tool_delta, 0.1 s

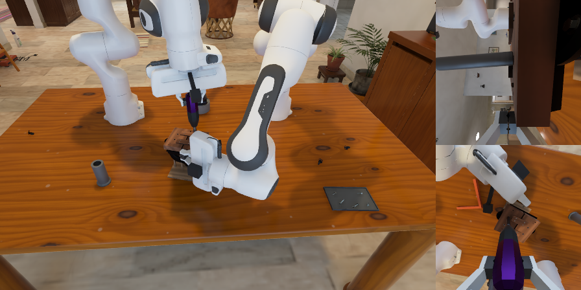R -71 356 642, 5 100 5, -96 6 -26, 32. L -96 517 588, -88 0 47, 0 100 0, 2. Camera 669, 1 63 78, 100 -1 0

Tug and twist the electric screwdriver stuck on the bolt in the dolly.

R501500499501500500489 L500500500500500500498
